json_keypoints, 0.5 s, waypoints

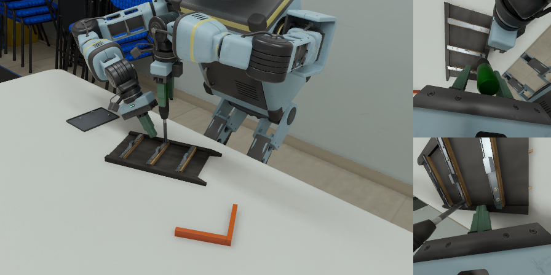R 408 -42 790, -16 51 -84, 28 -80 -54, 0. L 410 12 930, -4 1 -100, -93 -37 3, 50. Base. Camera 1242 784 1461, -70 -51 -50, -63 77 8
{"right": {"points": [427.4, -103.1, 891.5, 405.7, -33.6, 795.5, 411.2, -49.6, 784.8]}, "left": {"points": [413.9, 10.9, 1049.8, 377.2, -1.2, 931.0, 441.8, 24.7, 928.8]}, "base": [0.0, 0.0, 0.000]}

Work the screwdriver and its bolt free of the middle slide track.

{"right": {"points": [427.5, -101.1, 874.6, 405.7, -33.3, 777.5, 411.2, -49.5, 767.1]}, "left": {"points": [410.4, 11.2, 1041.5, 396.4, 6.6, 921.5, 423.9, 17.6, 921.5]}, "base": [0.0, 0.3, 0.000]}
